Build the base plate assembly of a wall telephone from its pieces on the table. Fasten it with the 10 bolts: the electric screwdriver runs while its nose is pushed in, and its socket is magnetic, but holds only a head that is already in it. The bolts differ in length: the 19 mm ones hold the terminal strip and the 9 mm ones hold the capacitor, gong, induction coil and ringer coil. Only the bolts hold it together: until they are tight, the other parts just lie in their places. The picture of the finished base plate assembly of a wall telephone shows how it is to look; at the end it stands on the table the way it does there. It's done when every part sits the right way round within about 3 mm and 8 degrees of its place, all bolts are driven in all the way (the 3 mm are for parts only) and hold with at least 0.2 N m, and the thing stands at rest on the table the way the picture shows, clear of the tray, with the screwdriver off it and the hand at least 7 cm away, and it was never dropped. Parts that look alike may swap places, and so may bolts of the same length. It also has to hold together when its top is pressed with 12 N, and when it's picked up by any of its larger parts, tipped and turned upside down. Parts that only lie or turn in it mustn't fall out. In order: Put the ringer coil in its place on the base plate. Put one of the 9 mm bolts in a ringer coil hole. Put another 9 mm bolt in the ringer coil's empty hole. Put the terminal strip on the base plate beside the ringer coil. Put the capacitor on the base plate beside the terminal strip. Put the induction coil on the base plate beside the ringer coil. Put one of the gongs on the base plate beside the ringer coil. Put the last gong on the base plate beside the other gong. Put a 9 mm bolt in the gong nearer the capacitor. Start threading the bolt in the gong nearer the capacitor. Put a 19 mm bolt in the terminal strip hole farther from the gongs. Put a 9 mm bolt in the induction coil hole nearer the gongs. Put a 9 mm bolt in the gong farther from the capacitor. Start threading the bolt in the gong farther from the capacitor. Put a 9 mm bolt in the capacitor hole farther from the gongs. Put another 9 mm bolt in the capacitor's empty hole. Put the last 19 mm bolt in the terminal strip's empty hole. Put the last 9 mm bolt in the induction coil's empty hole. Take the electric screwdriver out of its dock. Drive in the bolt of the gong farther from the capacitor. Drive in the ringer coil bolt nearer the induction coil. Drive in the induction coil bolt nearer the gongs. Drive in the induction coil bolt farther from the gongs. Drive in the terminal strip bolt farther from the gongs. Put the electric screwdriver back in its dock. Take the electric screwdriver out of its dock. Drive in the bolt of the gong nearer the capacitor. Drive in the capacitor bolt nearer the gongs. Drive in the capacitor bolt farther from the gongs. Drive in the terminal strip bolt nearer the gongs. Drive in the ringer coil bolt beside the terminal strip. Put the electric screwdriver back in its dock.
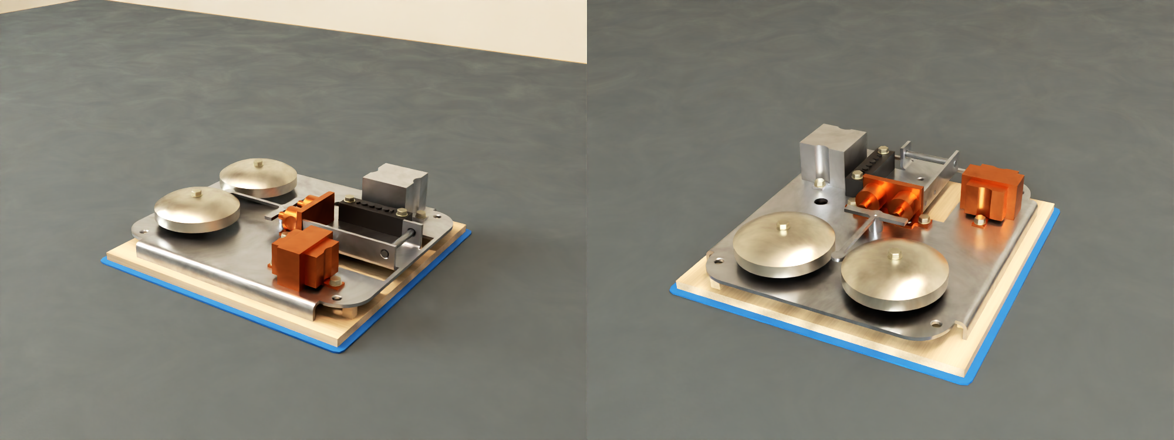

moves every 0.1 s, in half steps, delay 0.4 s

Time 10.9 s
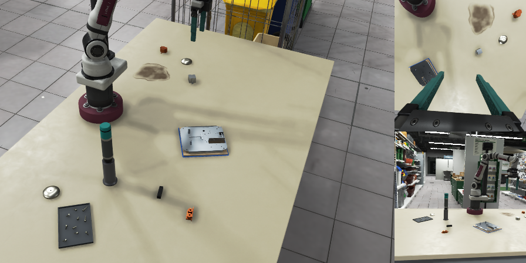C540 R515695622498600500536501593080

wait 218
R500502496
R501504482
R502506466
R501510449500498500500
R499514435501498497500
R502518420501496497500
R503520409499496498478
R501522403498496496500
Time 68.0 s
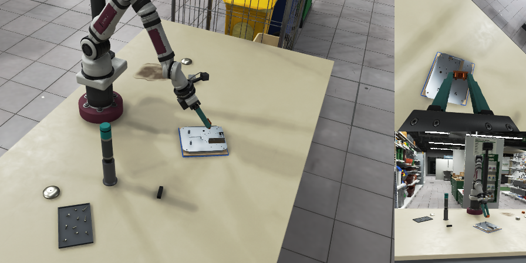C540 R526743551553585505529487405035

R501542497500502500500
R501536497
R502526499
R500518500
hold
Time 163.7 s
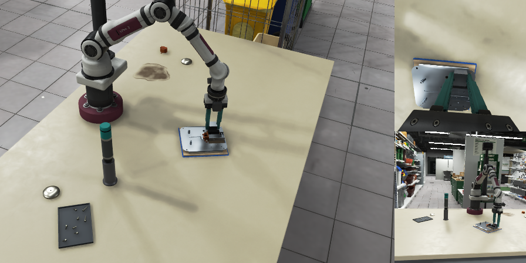C540 R533763568498600501599502514030

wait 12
R501502502502500499514
R501502502502500499506
hold
R502500499
R502496499
R499484498
R499468498
R501448497
R501432502
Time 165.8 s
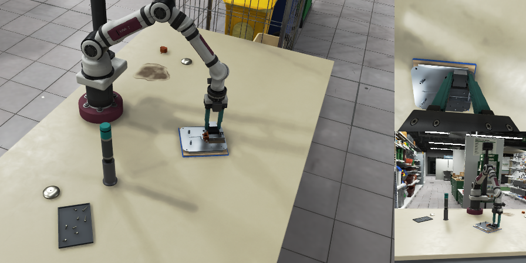C540 R533763568499600501599501514036

R493424523500494504500
R486426548501488508506
R481442572504484509500
R477460591505480511500
R475476601506480513500
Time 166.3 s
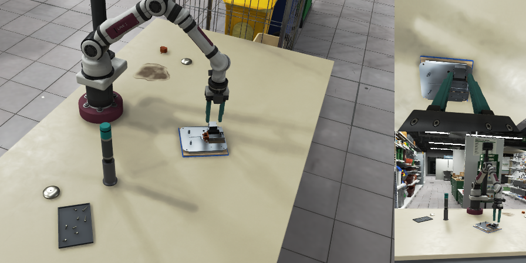C540 R533752568499600501599501514036

R475490605508480512497
R473498606508482512500
R470502605508482512500
R468506602508484512500
R469508599505484511500
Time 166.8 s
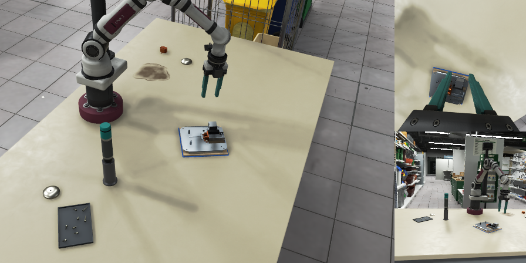C540 R528737588491600503595508529042

R468508600505484511500
R468506602507484510500
R469506603508484508500
R467506602508484508500
R465502599507484506500
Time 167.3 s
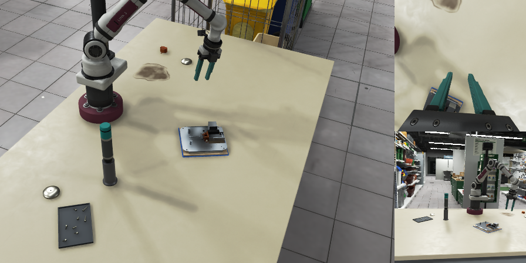C540 R520738616481598504588516545039

R463500595507484506500
R467500598509486505500
R470502601508486503500
R471500603510486502500
R468500606510486502500
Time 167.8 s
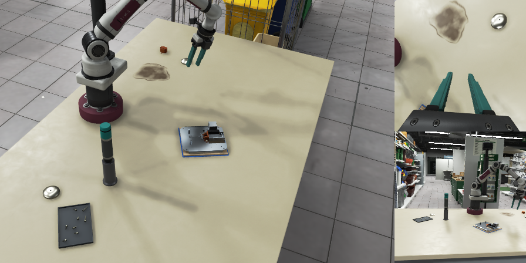C540 R511739643473596505579519558039

R463502604512486501500
R458506602513486499500
R454508599511486500500
R453510597512486501500
R450512594513484501500
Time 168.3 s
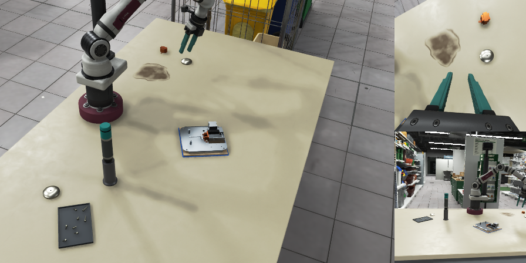C540 R503739670469595506569518570039

R449520593514484498500
R454534588516484497500
R462546578516486497500
R474558555512490497500
R482566534508494499500
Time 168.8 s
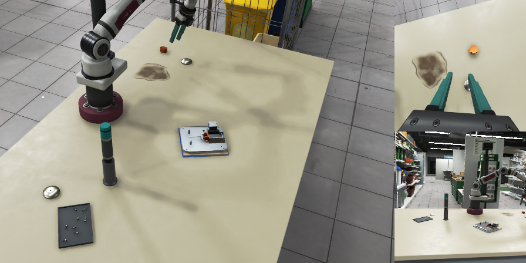C540 R490741697468594510558511580039

R488562518
R491552509
R491538504
R492524506
R497512503
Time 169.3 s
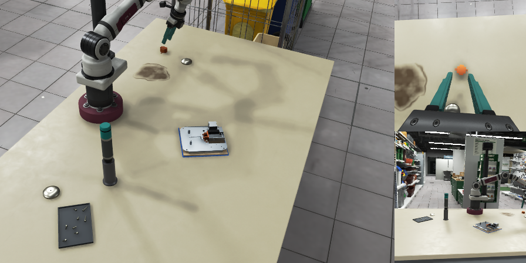C540 R481754714469594516549502587039

hold
R500500500
hold
hold
hold
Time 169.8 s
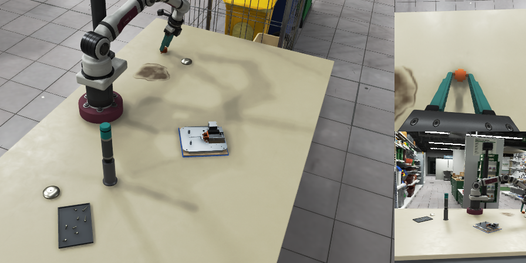C540 R479763716469594517549501587039

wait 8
R500502500
R498506501
R495510504
R495512504
R497510503
R499506503
R500504500
hold
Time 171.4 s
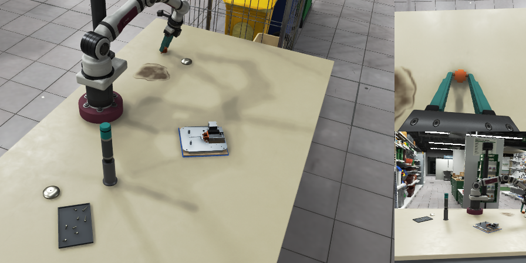C540 R479764716469594517549501587039

hold
R500500500500500500462
hold
hold
hold
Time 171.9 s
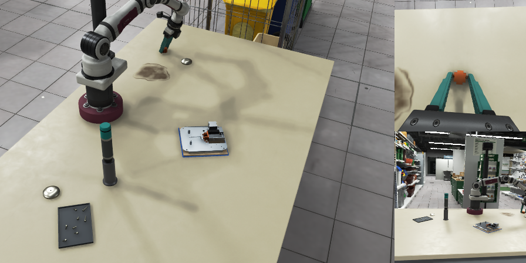C540 R479766716469594517549501587039

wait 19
R500492500
R500478500
R500458500
R500440500
R508432483498502501500
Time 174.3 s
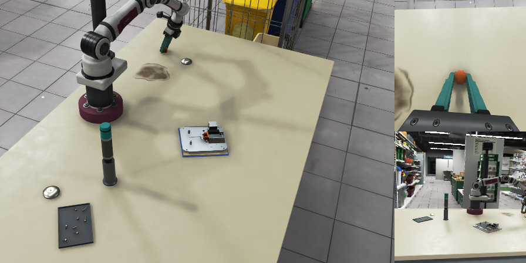C540 R479766716469594517549500587028

R523432457495506504500
R534440433492510508500
R540456417491510509500
R541472410491510509500
R545482408492512508500
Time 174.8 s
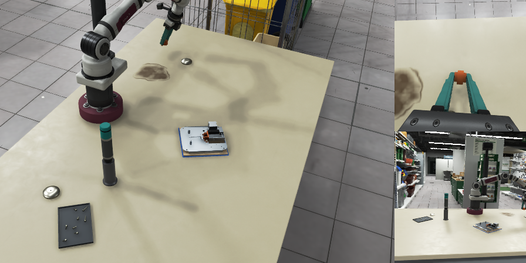C540 R479753715469594517550500587028

R548488406493512505500
R549494404495510504500
R549498404495510504500
R547504405495510504500
R540508403498508505500
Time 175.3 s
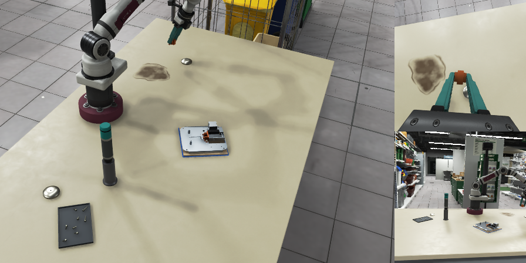C540 R490742693465592516558509581028

R532508400500508504500
R529506397497510503500
R529504397497512503500
R530502399500512504500
R530502399502512504500
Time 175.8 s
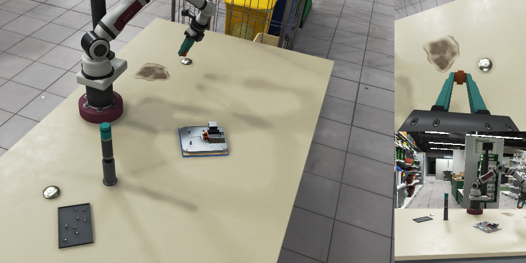C540 R502742667462591518565513575028

R532498398501512502500
R532494398500512500500
R532492400500514500500
R535494401500514500500
R537496401500514500500
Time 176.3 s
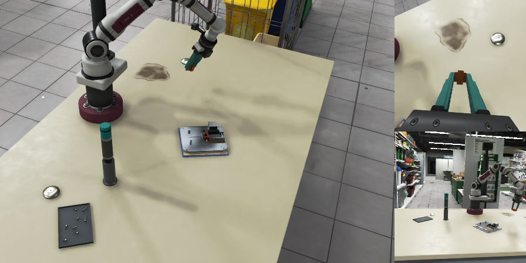C540 R510743640461589523573514567028

R539496400501516497500
R540496397500516496500
R542492396498516496500
R536490399498516496500
R529492397498516495500
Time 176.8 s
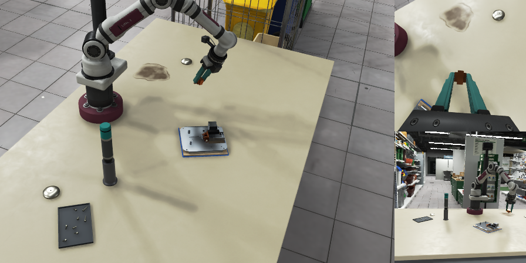C540 R520741613464588530581513557028

R522494396498518495500
R517496396499520494500
R517500394499520494500
R517508394498520495500
R516518397497520493500
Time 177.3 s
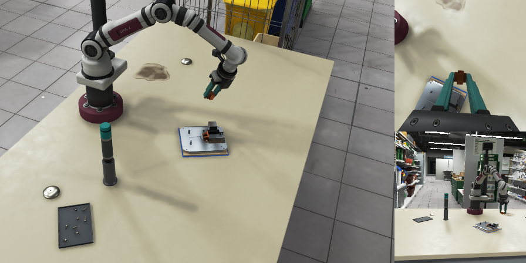C540 R529739585473589535590510543028

R516532403498522490500
R514546417498520490500
R508558439497514493500
R505562461498510495500
R502558484
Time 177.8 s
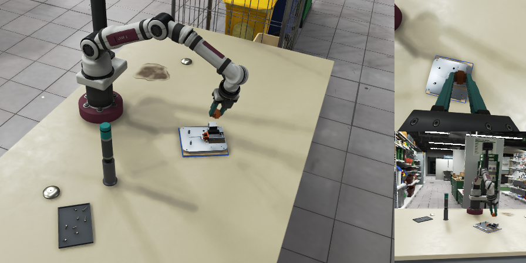C540 R534740557485591539596505526028

R500548496
R502536499
R502522499
hold
hold
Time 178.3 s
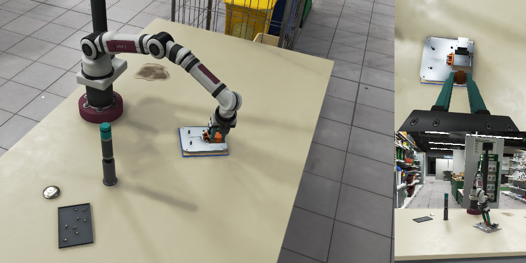C540 R536755544494591540599500514028

hold
hold
hold
hold
hold
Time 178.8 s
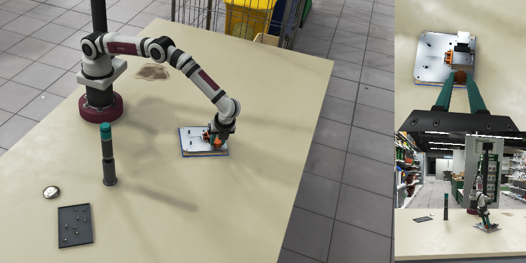C540 R536760543495592540599500514028

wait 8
R500500500
R500502500
R500502500
R500504500
R500506500
R500506500
R499504498
hold
hold
hold
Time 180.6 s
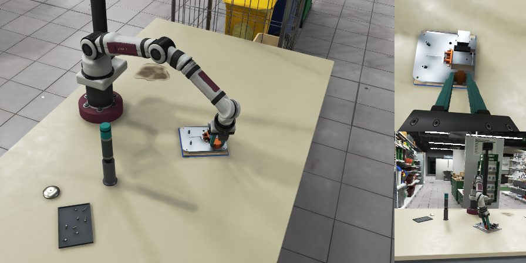C540 R536761544495592540599500514028

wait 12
R499504498498500501500
R497502499496500500500
R497502499494498501500
R500504500
R500506500498500501500
R500508500
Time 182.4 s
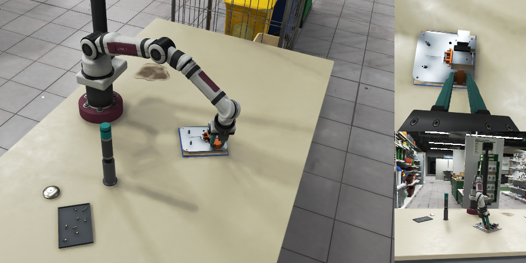C540 R536761543495592539599500514028

R499508498
hold
hold
hold
hold
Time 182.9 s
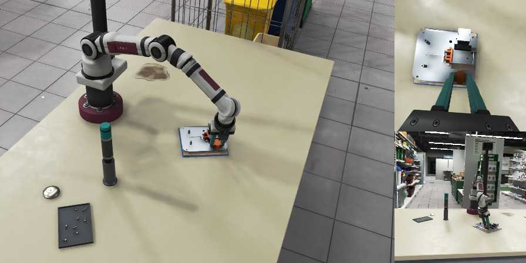C540 R536762543494593536599501514028

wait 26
R498510501500500500515
R498510501500500500506
hold
R500504500
R501496497
R502484495
R500466491
R499450487
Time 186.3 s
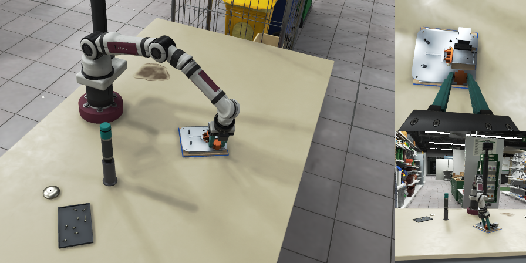C540 R536763543494593537599501514034

R499438494499500503500
R503430516500498504500
R505428541498494505529
R502440565495492509500
R502458584496492511500
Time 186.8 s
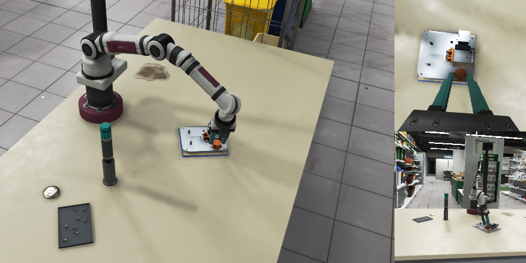C540 R536756541495593536599500514034

R505476594496492511500
R502488598493494510500
R495496603492494508500
R492498604493494505500
R487500604495494502500
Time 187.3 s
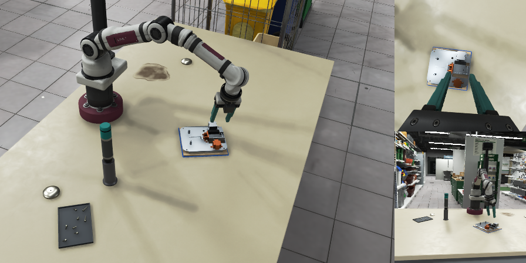C540 R537739554487594533598507519052

R486504602495496502500
R485508601493496503500
R485510601493496503500
R483506599494496501500
R480502598493496499500
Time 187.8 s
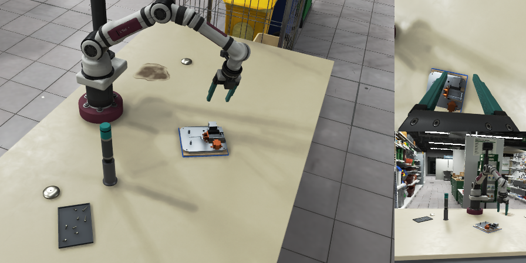C540 R535738582480595524596514524063

R481502596493498499500
R481506596495498498500
R480504598495496498500
R483502599494496496500
R487504598494498496500
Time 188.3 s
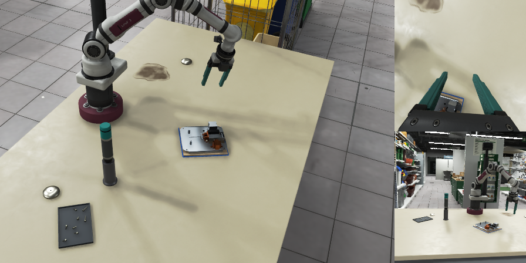C540 R531739609478596515595517526063

R487504598496498495500
R480504598495498493500
R477504600497498493500
R472500600497498493500
R468498600497498493500
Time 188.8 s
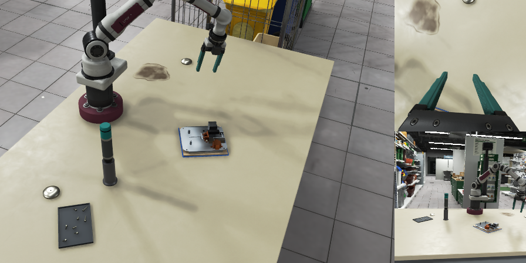C540 R526740635481598507595517528063

R469500599499498492500
R470504596500498491500
R465514594500498491500
R462530591500496491500
R465546583502496490500
